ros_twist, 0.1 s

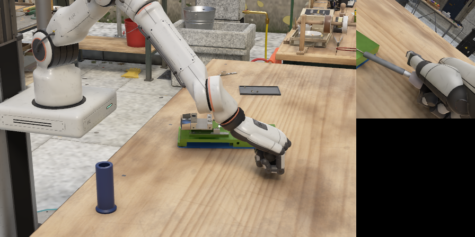R 760 -199 739, 6 11 -99, 95 29 9, 0, tips 94 135 113, 31 50 93, 8 50 79, -16 49 75, -40 57 86. Base. Camera 948 -1615 1415, -27 90 -34, 96 29 0

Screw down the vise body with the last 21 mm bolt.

twist: {linear: {x: 0.023, y: 0.023, z: -0.019}, angular: {x: 0.18, y: -0.30, z: 0.09}}
gripper: {position: 0.000}
thumb: {thumb_x: 0.000, thumb_y: 0.000, thumb_z: 0.000}
index: {index_x: 0.000, index_y: 0.000, index_z: 0.000}
middle: {middle_x: 0.000, middle_y: 0.000, middle_z: 0.000}
ring: {ring_x: 0.000, ring_y: 0.000, ring_z: 0.000}
little: {little_x: 0.000, little_y: 0.000, little_z: 0.000}
cmd_vel: {linear: {x: 0.000, y: 0.000}, angular: {z: 0.00}}
